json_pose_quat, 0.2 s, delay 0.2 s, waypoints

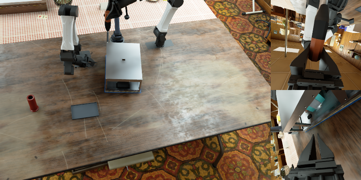R 223 -198 829, -25 73 -64, 73 -29 -61, 11. L 105 -101 1081, 10 -93 -34, 99 10 0, 34. Camera 1401 -410 2071, -58 25 -78, 29 95 9
{"right": {"position": [0.223, -0.198, 0.829], "rotation": [0.418, -0.802, -0.422, -0.066], "gripper": 0.011}, "left": {"position": [0.105, -0.101, 1.081], "rotation": [0.427, 0.549, 0.608, -0.383], "gripper": 0.034}}

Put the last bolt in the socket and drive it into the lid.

{"right": {"position": [0.224, -0.198, 0.829], "rotation": [0.418, -0.802, -0.422, -0.067]}, "left": {"position": [0.105, -0.102, 1.076], "rotation": [0.430, 0.542, 0.611, -0.385], "gripper": 0.023}}
